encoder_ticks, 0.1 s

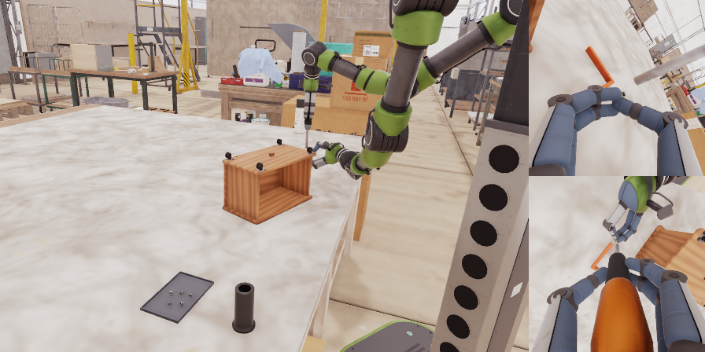R joints -26 42 67 -27 -93 -123, 668 30 267, -12 11 -99, -80 58 16, 19, tips 0 -18 145, 12 19 146, -12 16 146. L joints -35 13 48 -139 -51 -80, 643 34 101, 87 39 -29, 47 -57 67, 0, tips 0 3 129, 12 -3 131, -12 -4 131. Torso joints 689. Base. Camera -490 1005 565, 78 -52 -35, -54 -84 4
1755,2531,2815,1746,988,649,19,0,-18,145,12,19,146,-12,16,146,1647,2198,2599,463,1472,1134,0,0,3,129,12,-3,131,-12,-4,131,689,0,0,2048

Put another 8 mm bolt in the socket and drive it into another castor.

1755,2533,2819,1745,982,646,4,0,2,136,12,3,140,-12,1,140,1647,2198,2600,464,1472,1133,0,0,5,130,12,-4,131,-12,-4,131,689,0,0,2048
